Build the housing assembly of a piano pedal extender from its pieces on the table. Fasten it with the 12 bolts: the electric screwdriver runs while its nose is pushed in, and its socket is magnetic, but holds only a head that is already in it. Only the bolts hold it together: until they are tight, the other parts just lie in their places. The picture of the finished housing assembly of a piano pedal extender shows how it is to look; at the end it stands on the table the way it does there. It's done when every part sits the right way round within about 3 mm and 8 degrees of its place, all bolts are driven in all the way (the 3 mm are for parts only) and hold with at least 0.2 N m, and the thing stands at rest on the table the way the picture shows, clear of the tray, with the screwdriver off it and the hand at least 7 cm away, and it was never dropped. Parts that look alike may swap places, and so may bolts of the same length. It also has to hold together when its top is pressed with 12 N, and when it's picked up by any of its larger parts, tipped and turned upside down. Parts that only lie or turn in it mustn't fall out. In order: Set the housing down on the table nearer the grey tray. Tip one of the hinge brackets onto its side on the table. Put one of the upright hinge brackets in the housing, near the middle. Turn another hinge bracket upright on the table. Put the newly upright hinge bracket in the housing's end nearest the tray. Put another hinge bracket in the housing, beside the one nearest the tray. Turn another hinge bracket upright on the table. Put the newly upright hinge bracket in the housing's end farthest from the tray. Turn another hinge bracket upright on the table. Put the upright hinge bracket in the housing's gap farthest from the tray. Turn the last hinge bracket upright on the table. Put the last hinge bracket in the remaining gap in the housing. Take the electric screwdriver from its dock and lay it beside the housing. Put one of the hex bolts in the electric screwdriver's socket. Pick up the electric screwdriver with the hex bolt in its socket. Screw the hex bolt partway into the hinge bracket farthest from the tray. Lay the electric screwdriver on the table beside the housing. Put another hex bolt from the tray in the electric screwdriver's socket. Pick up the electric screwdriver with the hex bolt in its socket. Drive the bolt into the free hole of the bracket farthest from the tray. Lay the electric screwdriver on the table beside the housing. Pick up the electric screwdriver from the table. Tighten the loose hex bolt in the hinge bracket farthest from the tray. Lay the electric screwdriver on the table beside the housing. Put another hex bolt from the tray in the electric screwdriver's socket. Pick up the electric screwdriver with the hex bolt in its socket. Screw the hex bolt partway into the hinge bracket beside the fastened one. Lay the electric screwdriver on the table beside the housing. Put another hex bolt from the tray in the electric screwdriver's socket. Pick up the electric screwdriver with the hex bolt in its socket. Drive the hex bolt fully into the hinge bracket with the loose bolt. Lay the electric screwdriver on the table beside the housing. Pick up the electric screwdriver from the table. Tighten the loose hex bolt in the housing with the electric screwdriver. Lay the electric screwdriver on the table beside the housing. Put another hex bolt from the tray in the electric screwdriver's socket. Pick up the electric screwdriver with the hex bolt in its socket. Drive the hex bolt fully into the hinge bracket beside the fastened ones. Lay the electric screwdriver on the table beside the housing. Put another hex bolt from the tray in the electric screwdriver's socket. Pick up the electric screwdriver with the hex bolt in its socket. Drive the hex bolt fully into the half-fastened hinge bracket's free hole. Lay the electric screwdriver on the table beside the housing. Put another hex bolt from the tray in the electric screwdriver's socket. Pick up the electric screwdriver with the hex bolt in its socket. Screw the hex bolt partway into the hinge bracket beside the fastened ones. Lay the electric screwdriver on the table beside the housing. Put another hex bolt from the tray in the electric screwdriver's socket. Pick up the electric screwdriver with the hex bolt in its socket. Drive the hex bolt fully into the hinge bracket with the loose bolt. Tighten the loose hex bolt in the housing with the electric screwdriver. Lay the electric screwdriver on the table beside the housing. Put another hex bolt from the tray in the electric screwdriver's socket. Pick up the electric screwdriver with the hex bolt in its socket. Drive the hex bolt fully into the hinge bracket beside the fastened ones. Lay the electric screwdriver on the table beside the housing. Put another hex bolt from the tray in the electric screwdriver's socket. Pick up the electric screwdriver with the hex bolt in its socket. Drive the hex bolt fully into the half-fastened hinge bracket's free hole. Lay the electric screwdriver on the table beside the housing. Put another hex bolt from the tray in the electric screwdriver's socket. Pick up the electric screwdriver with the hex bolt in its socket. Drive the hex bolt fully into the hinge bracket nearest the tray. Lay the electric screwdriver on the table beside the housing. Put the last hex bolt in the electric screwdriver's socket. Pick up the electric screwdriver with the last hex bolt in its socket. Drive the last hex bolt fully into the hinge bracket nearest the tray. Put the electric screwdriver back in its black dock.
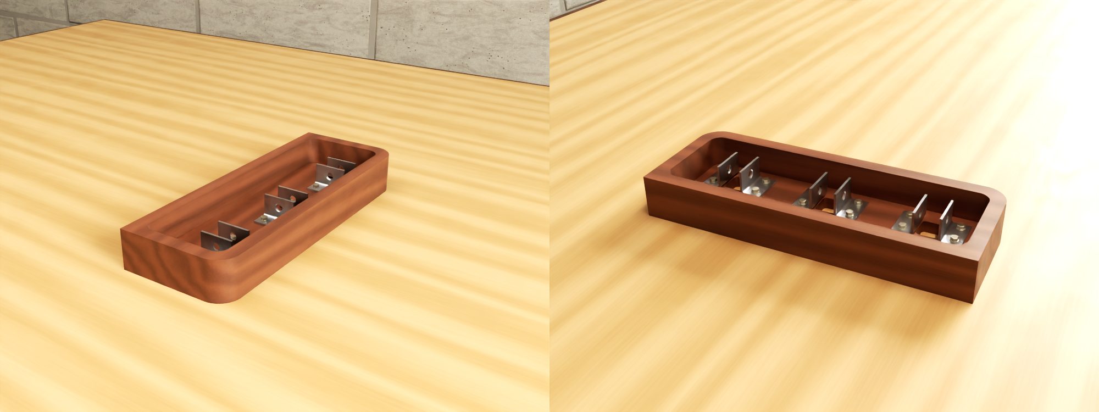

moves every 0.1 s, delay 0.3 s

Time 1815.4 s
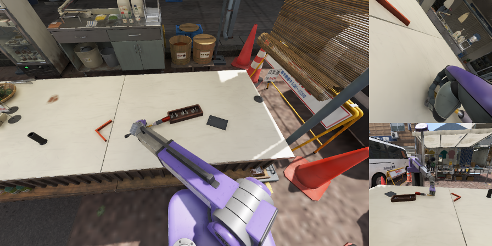C554 R420725397513599510464496593000t518543603i520554602m507532574r492529567l483531560e445668350 E495554

R501499501485504494500
R501499501485504495500
R501499501486504495500
R501499501487503495500
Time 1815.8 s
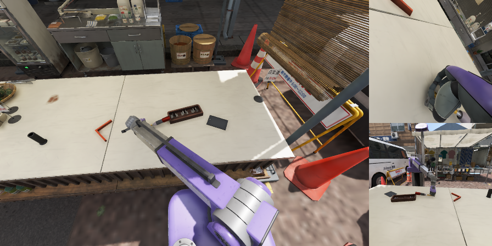C554 R421725396523597491469516594000t518543603i520554602m507532574r492529567l483531560e439664358 E495554

R501499500489502496500
R501499500493502498500
R501499499500501502500t500501500i500499500r499500500
R501498499508499507500t500500499i500500501r500500501l500500501
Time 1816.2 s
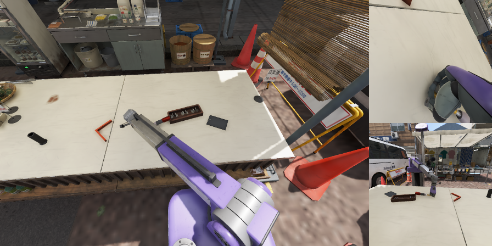C554 R421725396529592473475535590000t518543603i520554602m507532574r492529567l483531560e434662367 E495554

R501498498512498511500t500499500i500501500r500500499l500500499
R501498498511498511500r500500499l500500499
R501499498509499511500t500498500i500502500r500500499l501500500
R501499499507499510500l500500501
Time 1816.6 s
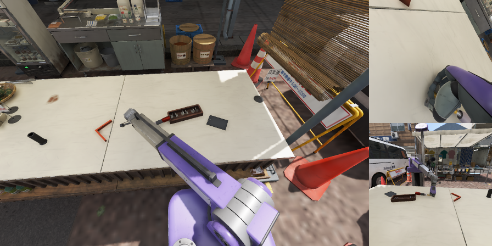C554 R421725396525593475473532591000t518542603i520554602m507532574r492529567l482531560e435661368 E495554

R501499498509499510500t500495501i499505502m500501503r500500503l500500502
R501499498511498511500i499505502m500500506r499502505l500500502
R501499498511497509500t500496501m500500507r499501506l501500506
Rm499500506r499501508l500501507
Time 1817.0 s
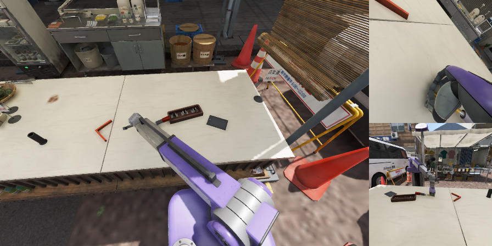C554 R420725396512598486469517593000t518540603i520556602m507532574r492529567l482531559e442663361 E495554

Rm499501503r500500505l500502505
R501500499501500501500t500499500m500501503r500501503l500502504
Rm500501502r500501502
R501499499m500501503l500500504
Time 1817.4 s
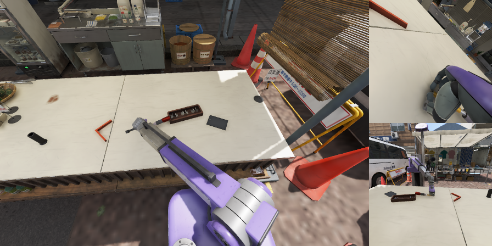C554 R420725396503600497465504594000t518536604i519560604m507533582r491530575l482531566e448665355 E495554

Rm500501502l500500503
Rm500501502l500500502
Rm500502501
hold
Rm500502501
hold
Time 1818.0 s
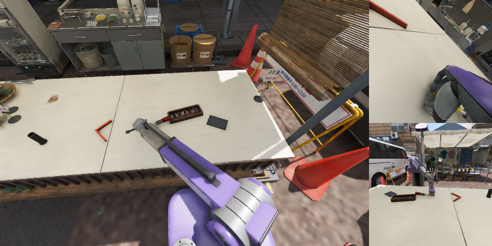C554 R420725396502600498465503594000t518535604i519561604m507534585r491532578l482532570e448665355 E495554

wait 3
Ri499500500
hold
hold
R500497500
R500495499
R501488500500500501500
R504482500501500502500
R511476502
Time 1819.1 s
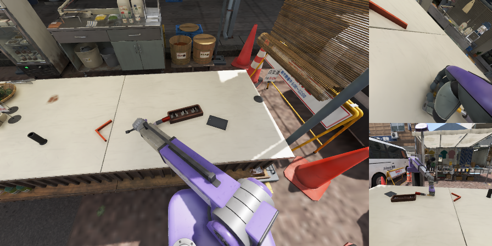C554 R420725396502600498465503594000t518535604i518561604m507537587r491532579l482532570e448665355 E495554

R517472501i500500499
R523473503500500501500i500500499
R525476504i500501500
R524482505i500500501
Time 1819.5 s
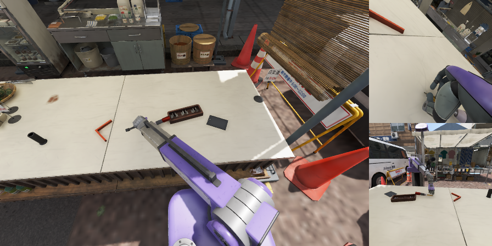C554 R422718396501600499465501594000t518535604i518561604m507537587r491532579l482532570e450661354 E495554

R519487503
R512493502
hold
hold
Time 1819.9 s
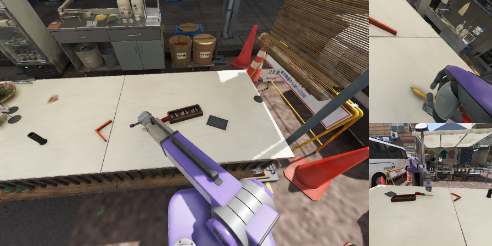C554 R430710398500600499465501594000t518535604i519561604m507537587r491532579l482532570e458653355 E495554

hold
hold
hold
hold
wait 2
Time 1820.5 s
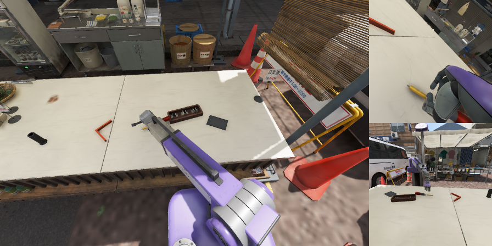C554 R432709398500600499465501594000t518535604i519561605m507537587r491532579l482532570e461652355 E495554

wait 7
Rt500498502i499503503m499500502
Rt500489510i498513512m499506512r499502508l500501502
Rt500474517i499528516m497530531r498515529l498506517
Rt499463516i500536511m498552534r496546542l493530533
Rt498466509i504529503m498559523r497563533l490553531
Rt498478502m500542508r499552515l492558514
Rt499489500i503507499m500522500r500535500l495543497
